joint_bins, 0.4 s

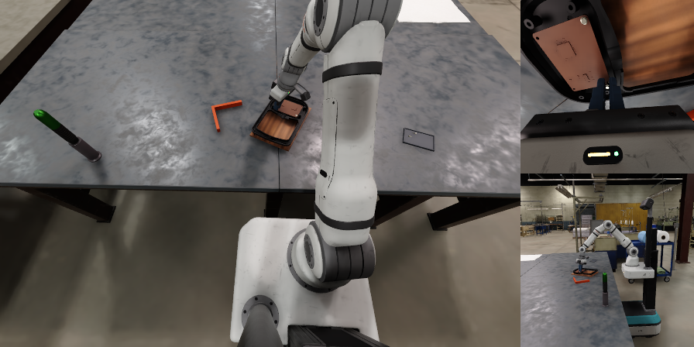R joints -7 38 101 16 32 -60, 640 109 40, 16 17 -97, -81 59 -3, 6. Torso joints 405. Base. Camera -11 153 658, 48 2 -88, 4 -100 0

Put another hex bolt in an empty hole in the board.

128 129 128 129 127 127 0 128 128 128 128
